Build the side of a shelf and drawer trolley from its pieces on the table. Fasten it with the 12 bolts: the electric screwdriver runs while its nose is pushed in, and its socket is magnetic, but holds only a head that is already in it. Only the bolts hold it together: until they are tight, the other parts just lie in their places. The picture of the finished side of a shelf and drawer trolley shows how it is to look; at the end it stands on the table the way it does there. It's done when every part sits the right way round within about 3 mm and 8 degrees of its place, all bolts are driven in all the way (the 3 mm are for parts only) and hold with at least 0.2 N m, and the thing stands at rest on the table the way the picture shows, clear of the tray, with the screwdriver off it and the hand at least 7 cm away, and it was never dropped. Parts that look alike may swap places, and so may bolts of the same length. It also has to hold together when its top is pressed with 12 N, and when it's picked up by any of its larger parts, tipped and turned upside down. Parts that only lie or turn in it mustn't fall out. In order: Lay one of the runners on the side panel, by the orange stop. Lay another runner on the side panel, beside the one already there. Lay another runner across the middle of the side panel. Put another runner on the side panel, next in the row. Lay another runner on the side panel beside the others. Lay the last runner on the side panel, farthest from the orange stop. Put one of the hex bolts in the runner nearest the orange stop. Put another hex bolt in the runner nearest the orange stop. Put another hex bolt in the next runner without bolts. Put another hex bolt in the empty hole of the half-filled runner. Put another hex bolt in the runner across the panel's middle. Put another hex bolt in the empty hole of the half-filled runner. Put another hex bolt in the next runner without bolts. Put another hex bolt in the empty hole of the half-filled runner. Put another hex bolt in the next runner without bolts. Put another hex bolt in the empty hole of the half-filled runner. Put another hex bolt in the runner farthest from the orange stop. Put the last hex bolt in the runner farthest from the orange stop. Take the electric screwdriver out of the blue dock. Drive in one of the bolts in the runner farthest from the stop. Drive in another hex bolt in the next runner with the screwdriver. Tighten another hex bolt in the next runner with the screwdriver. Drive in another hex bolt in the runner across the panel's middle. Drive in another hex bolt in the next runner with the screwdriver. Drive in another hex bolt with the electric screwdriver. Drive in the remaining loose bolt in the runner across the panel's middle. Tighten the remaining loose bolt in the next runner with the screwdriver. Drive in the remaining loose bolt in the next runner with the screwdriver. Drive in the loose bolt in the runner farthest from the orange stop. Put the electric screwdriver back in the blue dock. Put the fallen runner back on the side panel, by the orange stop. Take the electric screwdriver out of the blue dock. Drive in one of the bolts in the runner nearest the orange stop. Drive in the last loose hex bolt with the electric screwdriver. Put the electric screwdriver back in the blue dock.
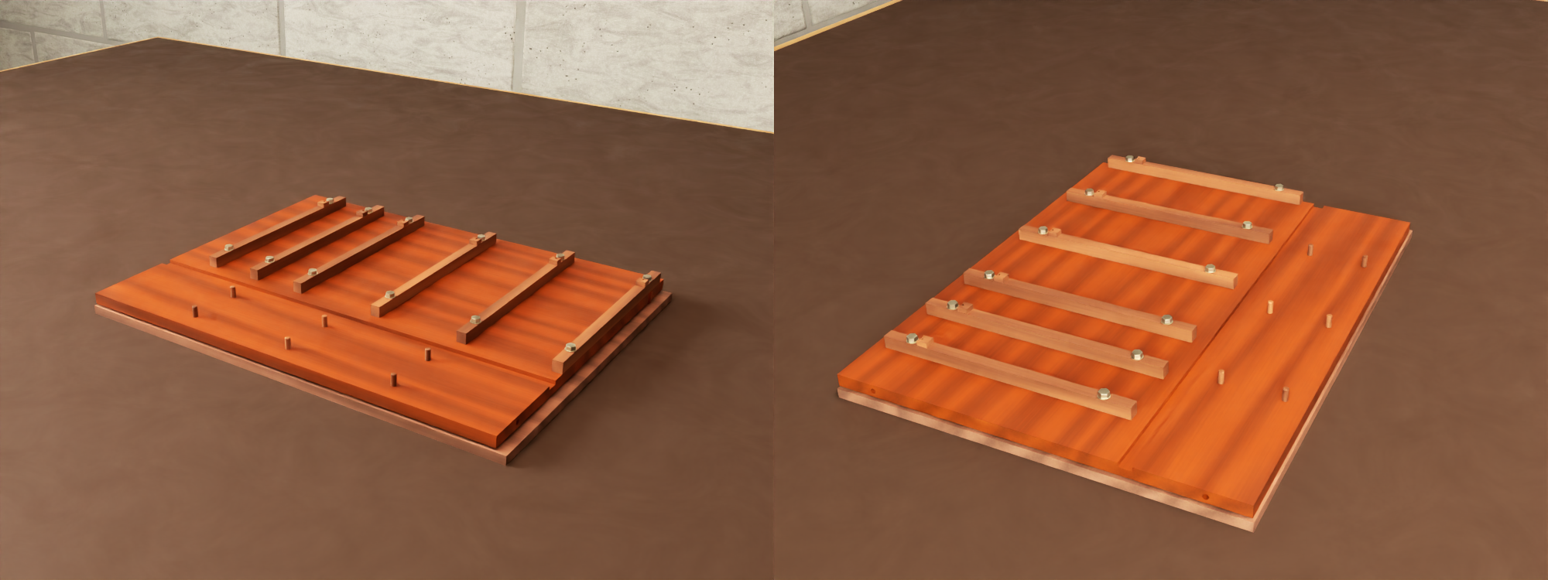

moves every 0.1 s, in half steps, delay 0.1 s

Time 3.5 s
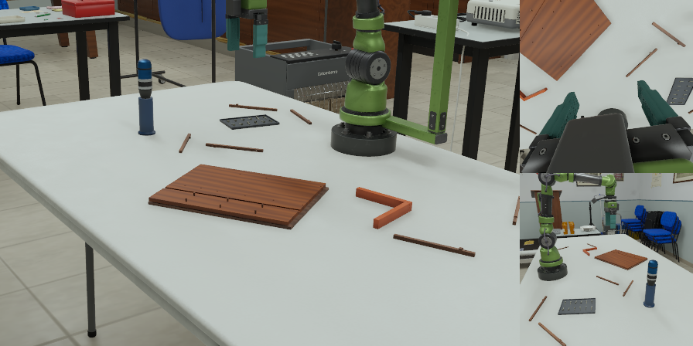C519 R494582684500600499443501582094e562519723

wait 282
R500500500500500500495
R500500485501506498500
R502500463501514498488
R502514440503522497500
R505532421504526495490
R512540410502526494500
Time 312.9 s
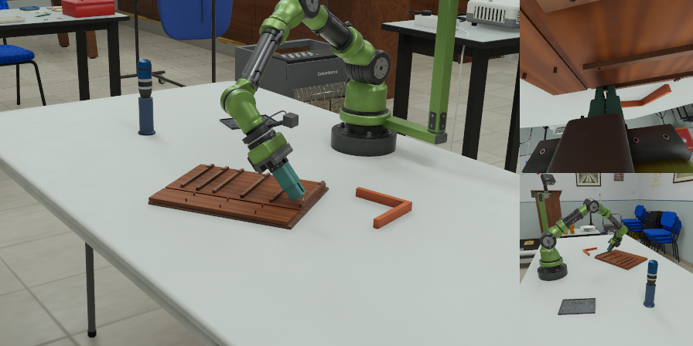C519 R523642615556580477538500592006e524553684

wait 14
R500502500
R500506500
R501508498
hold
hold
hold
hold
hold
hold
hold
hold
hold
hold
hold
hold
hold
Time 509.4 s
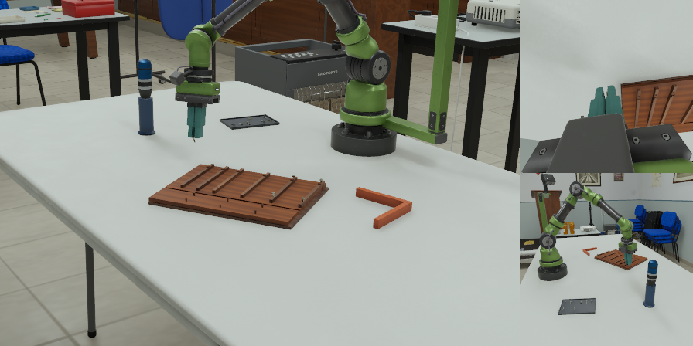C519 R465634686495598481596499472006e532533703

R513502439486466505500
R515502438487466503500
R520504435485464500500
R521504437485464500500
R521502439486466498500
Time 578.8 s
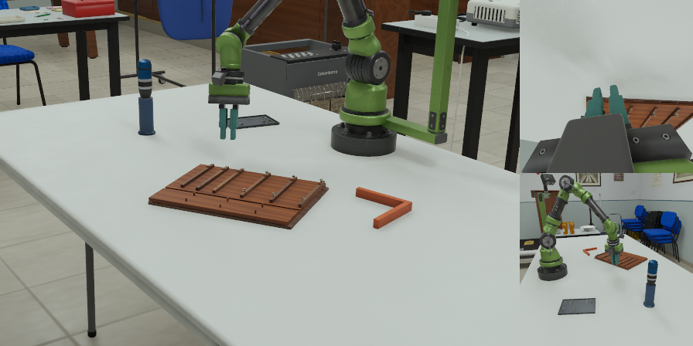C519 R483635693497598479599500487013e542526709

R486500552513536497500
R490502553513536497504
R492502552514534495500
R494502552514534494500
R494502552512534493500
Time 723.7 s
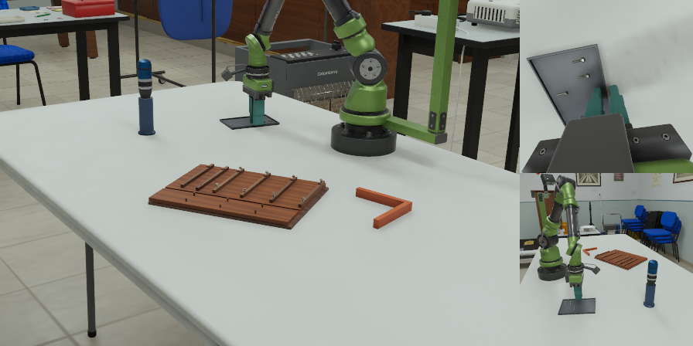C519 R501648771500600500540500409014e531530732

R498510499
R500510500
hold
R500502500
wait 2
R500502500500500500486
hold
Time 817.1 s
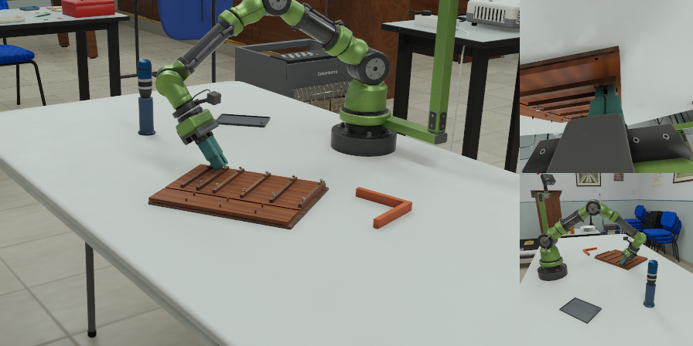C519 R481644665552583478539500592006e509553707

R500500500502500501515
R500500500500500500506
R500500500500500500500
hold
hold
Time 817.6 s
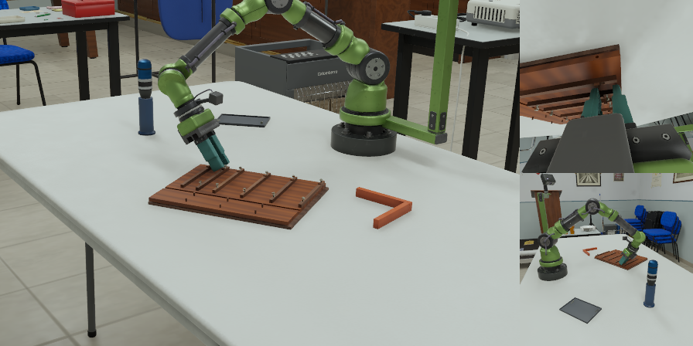C519 R481644665550584479539500592020e510553707

hold
hold
hold
hold
hold
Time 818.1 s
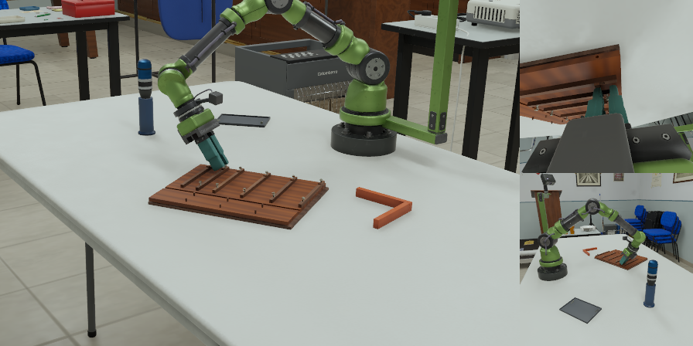C519 R481644665550584479539500592012e510553707

hold
hold
hold
hold
hold
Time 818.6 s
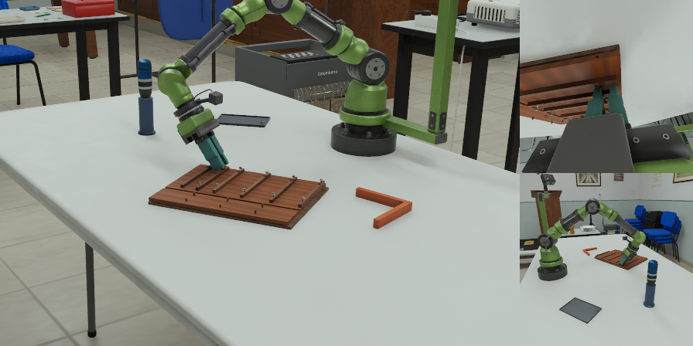C519 R481644665550584479539500592012e510553707

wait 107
R500498500
R500490500
R500480500
R499472502
R498468506500502500500
R489470518503508505500
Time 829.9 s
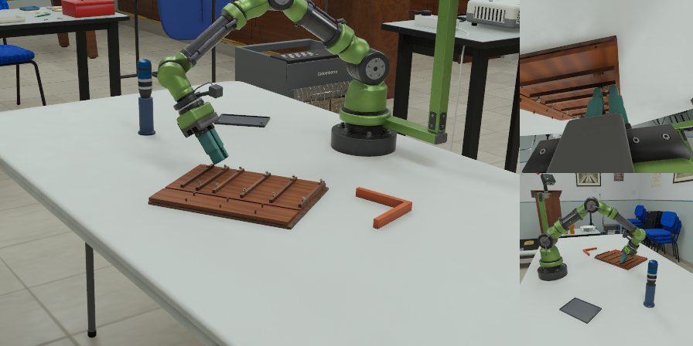C519 R481639666550584478539500592012e512550708

R476476533505514512500
R466488549508522517500
R461500560511526520504
R461502566513528520500
R464498571515528521500
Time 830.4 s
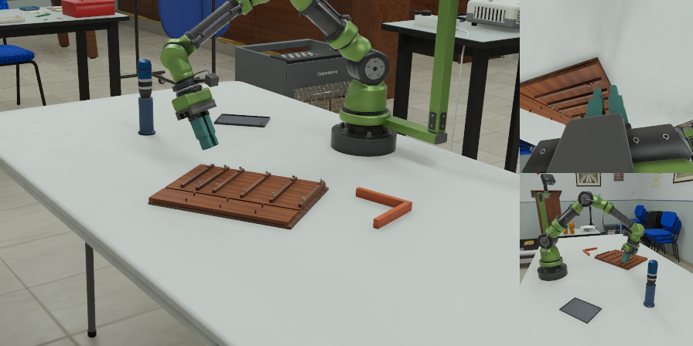C519 R473636677534591477555500584012e516544712

R468496572516528519500
R472496571516528519500
R475498570516528517500
R475500570519528515500
R478502573520528516500
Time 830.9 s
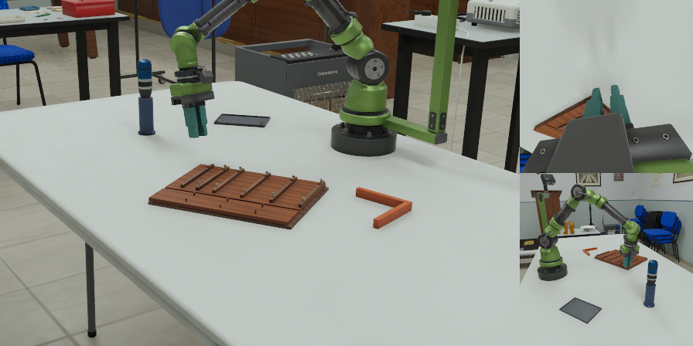C519 R464635699511598486577500564016e523536715

R483502576520528516503
R485500577519528514500
R487498577520528512500
R491498576522528510496
R493500577524528511500
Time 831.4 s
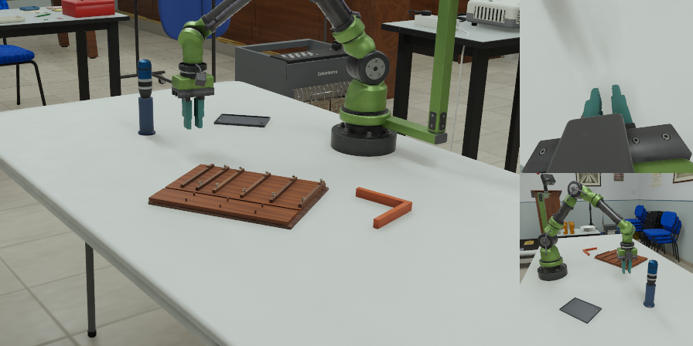C519 R460635720497600505591501541019e526534715

R496500576523528508500
R498500576523528506507e497504495
R502500575523528506500
R504500576524528504500
R508502575524528503500
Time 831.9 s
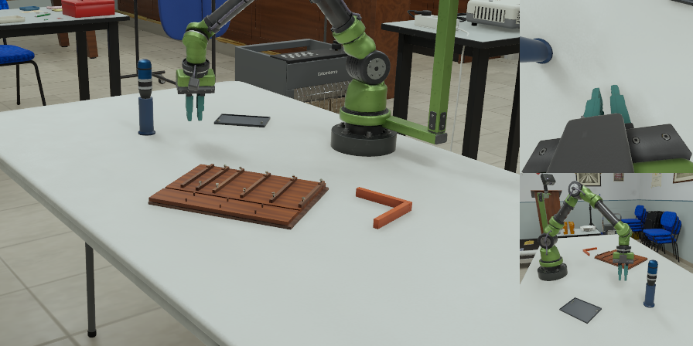C519 R460635739495597525598501518016e526534713

R510502575526528503500
R514502577525528501500
R515500575525526501500
R519500576525528499500
R524500573524528496500
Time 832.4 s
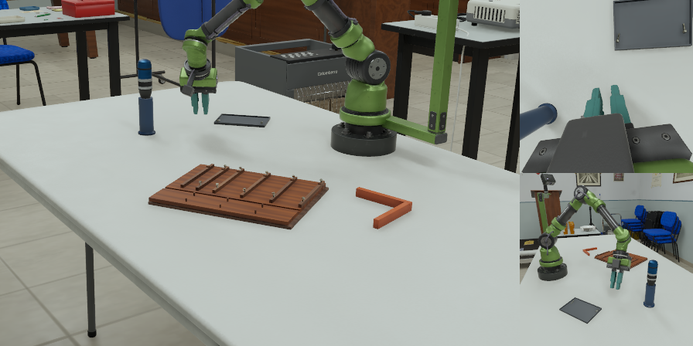C519 R464635762505587549599501489016e520541708

R526500571524528496500
R530502571524528496500
R531510567522526494500
R529518560521524493500
R521528545516520494500
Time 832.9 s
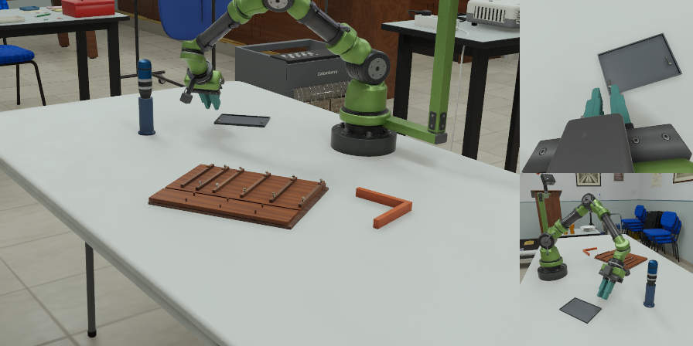C519 R472637780523575563593501464016e511551706

R513534528509512496500
R507522512505506497500
hold
R498500499
hold
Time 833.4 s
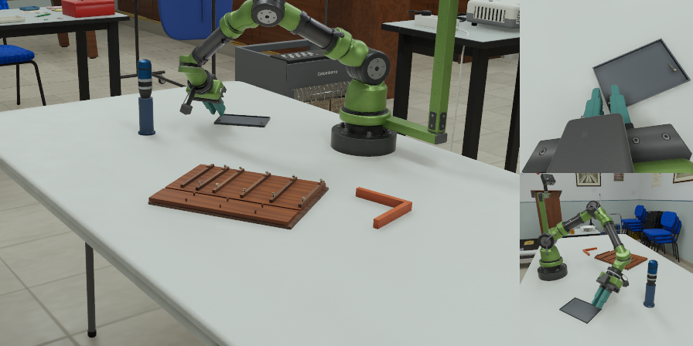C519 R474642784529571564591501458016e507557706

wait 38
R500502500500500500496
R502512499500502500500
R503526497501506498500
R503522497501506498500
hold
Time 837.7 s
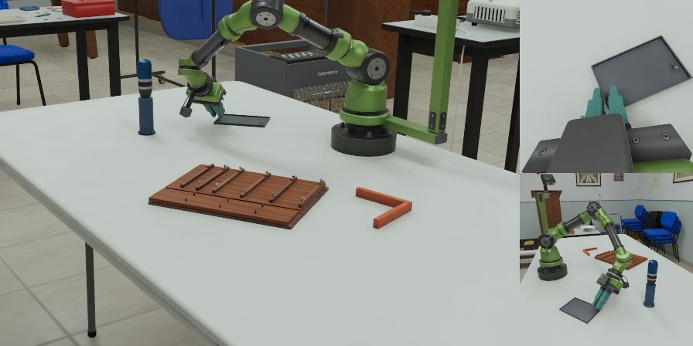C519 R474645784530571564590500457012e506559706

R501502498
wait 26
R503502497
R505502495
R508502494
R510502494
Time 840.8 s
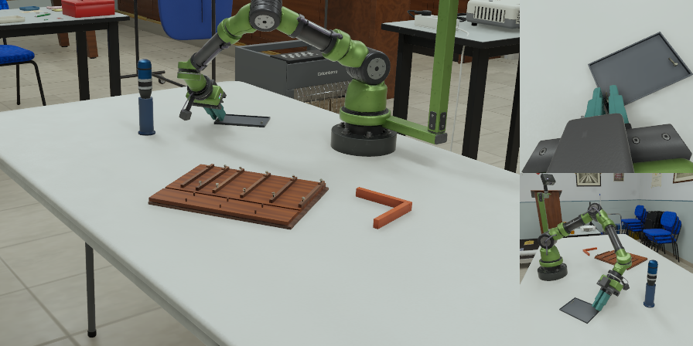C519 R475646783531570564590500456012e506560706

R509502496
R509502496
R509500498
R509500498
R507500498
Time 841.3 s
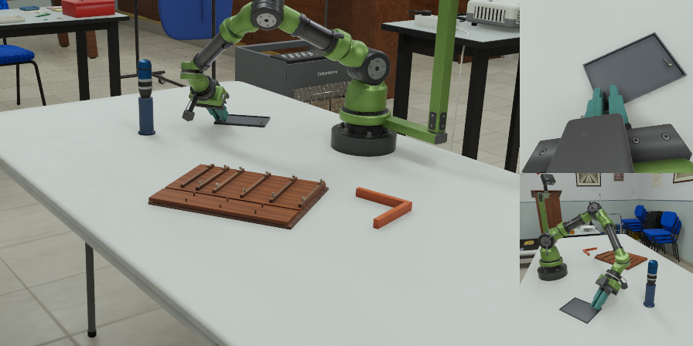C519 R477646782531570564590500456012e507559705

R505500495
R505500495
R505500497
hold
hold
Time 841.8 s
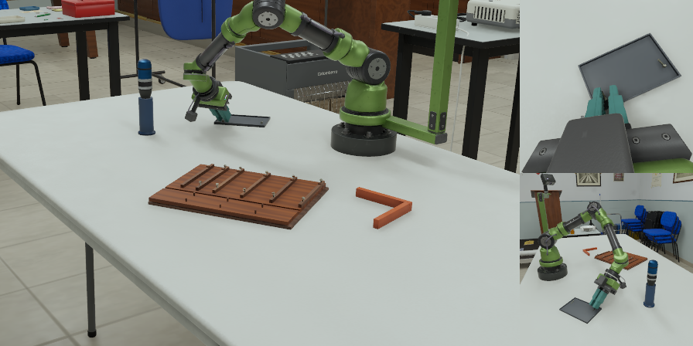C519 R479646781531570564590500456012e507558704

hold
R500496500500498500500
R498486501500490500500
R497480503500482500505
R497484503500474500500
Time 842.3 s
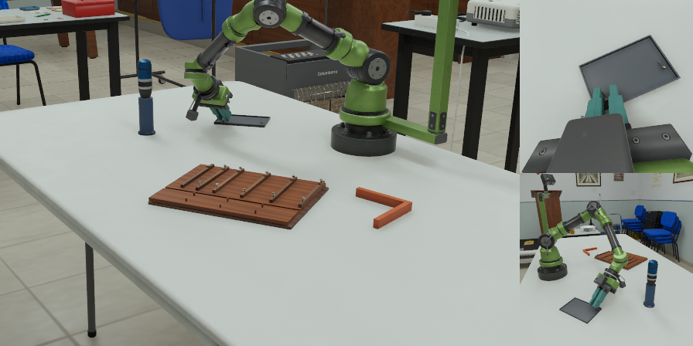C519 R478645781529571565591500459012e508557703

R496492501500466500504
R496496501500464500500
R498496501500464500500
R498496501500466500500
R498498501500468500500
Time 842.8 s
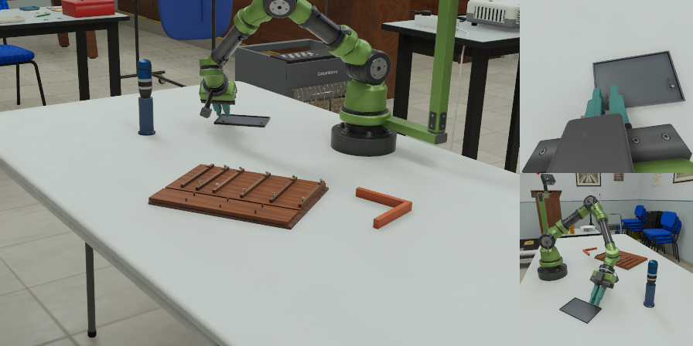C519 R477642782506571571600500491016e515550699

R496498501500474500500
R498498501500482500500
R498500499500490500500
hold
hold
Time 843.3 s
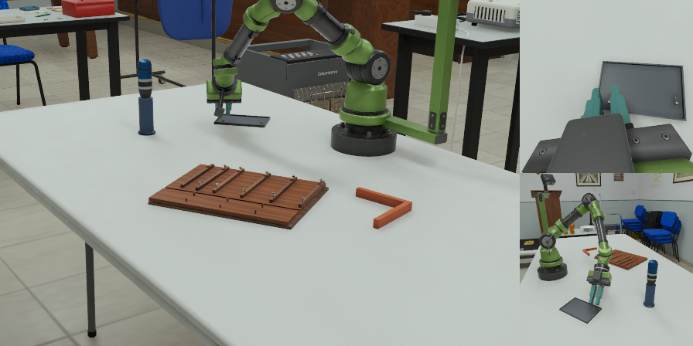C519 R477642782494571571600500509016e517548698

hold
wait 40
R500502500500502500503
R500508500500508500500
R501516502500514500497
R503518503500516500500
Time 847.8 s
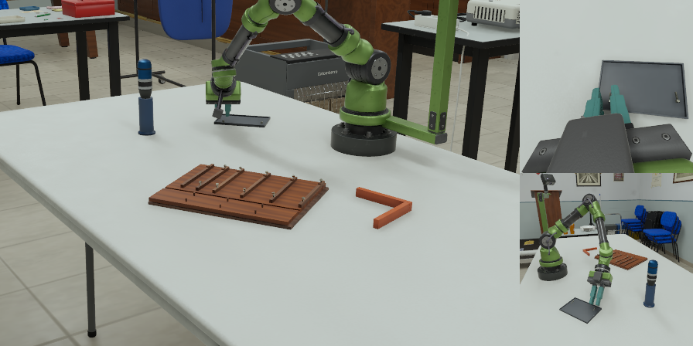C519 R477643782497571571600500505019e517549698

R502516501500516500493e484512512
R502512501500514500500
R502508501500508500500
R502504501500504500500
R500502500
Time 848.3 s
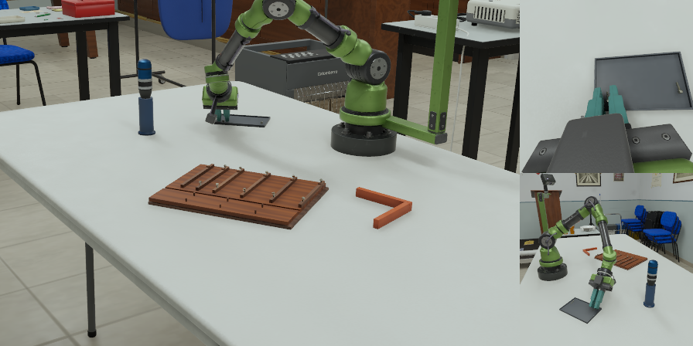C519 R477646783505570571600500493012e513552700

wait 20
R500500500500500500488
hold
hold
hold
hold
hold
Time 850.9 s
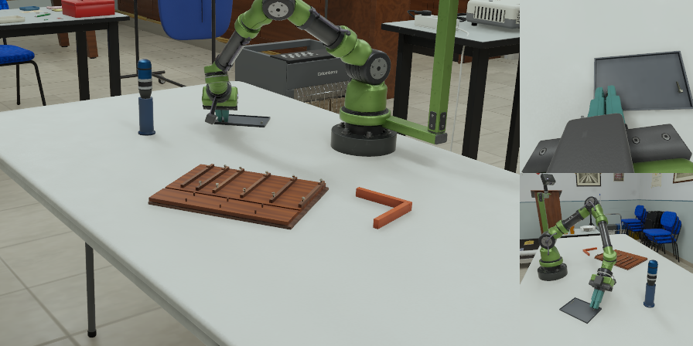C519 R477646783505570571600500493006e513553700

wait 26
R499480496498498501500
R498448491494496500500
R485436477485492500500
R465452453477486500500
R453472435471482498500
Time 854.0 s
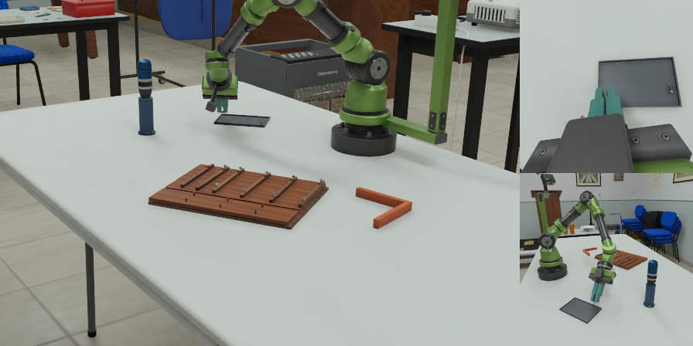C519 R476638780502575567600500496006e519544703

R454486425469482498500
R456494419468480497500
R457500414468480497500
R458500410468480495500
R460500404468480495500
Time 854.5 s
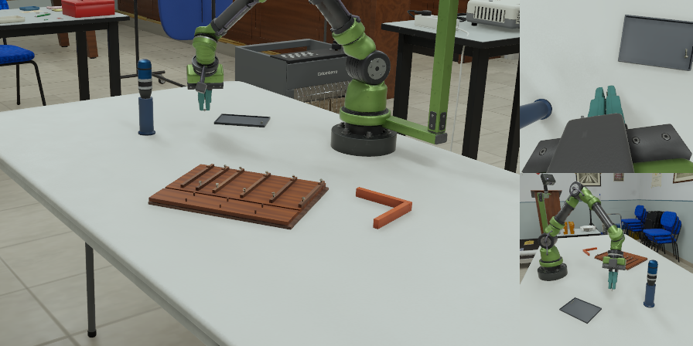C519 R463634757494591540599500516006e525535714

R463500401469482493500
R468500398469482492500
R471500395470480490500
R474500391470480490500
R476500390470480490500
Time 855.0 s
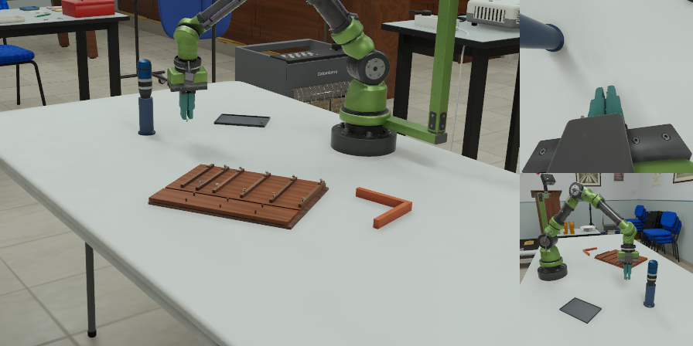C519 R454634732496599514595499532006e523536716

R483500389470482488500
R491500388473482486500
R495502389473482486500
R499504392473482486500
R504504393475482487500
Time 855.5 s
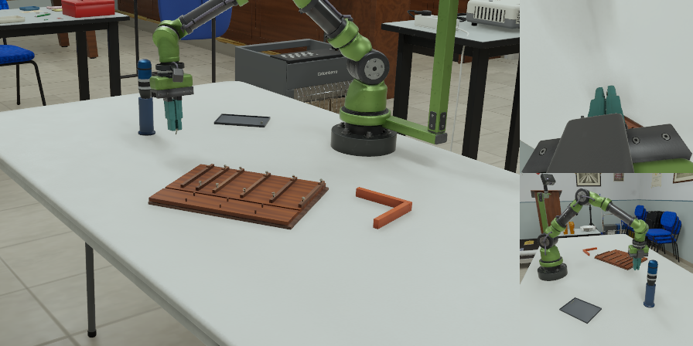C519 R450634698510598485586499551006e514545714

R509502391475482485500
R512500389478482483500
R514500388478484483500
R519502387478484483500
R520504389480484482500
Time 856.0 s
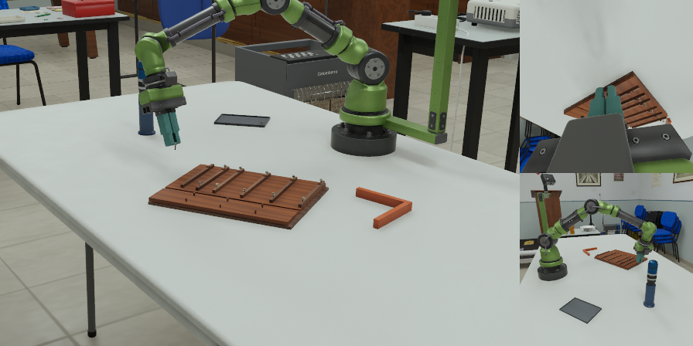C519 R453634668528590467577500564006e507557708

R519504393480484482500
R514512413483488485500
R510524441488492491500
R505524466493494494500
hold
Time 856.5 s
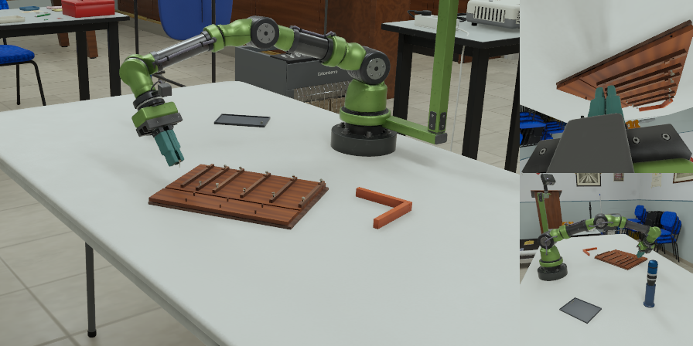C519 R458638645544580459568500573006e501576699

R499504498
R500500500
hold
hold
hold
